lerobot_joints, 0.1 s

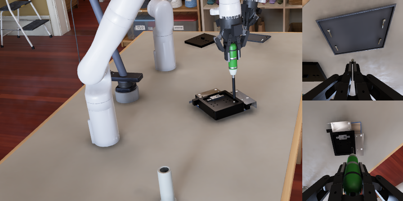R joints 13 35 -40 82 24 72 74, 463 -43 229, 2 -2 -100, 77 64 0, 31. L joints -47 54 15 72 -16 77 2, 368 708 67, -13 -34 -93, 89 -45 4, 2. Camera 810 -1582 851, -36 82 -44, 93 35 -12
{"right_j1.pos": 12.9, "right_j2.pos": 34.5, "right_j3.pos": -40.0, "right_j4.pos": 82.1, "right_j5.pos": 24.2, "right_j6.pos": 71.9, "right_j7.pos": 74.4, "right_grip.pos": 36, "left_j1.pos": -47.1, "left_j2.pos": 54.0, "left_j3.pos": 14.8, "left_j4.pos": 72.0, "left_j5.pos": -16.3, "left_j6.pos": 77.2, "left_j7.pos": 1.8, "left_grip.pos": 3}

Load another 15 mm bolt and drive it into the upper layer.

{"right_j1.pos": 13.9, "right_j2.pos": 33.6, "right_j3.pos": -40.4, "right_j4.pos": 79.3, "right_j5.pos": 23.3, "right_j6.pos": 75.7, "right_j7.pos": 74.4, "right_grip.pos": 0, "left_j1.pos": -45.0, "left_j2.pos": 53.0, "left_j3.pos": 11.3, "left_j4.pos": 73.2, "left_j5.pos": -13.3, "left_j6.pos": 78.8, "left_j7.pos": 9.8, "left_grip.pos": 2}
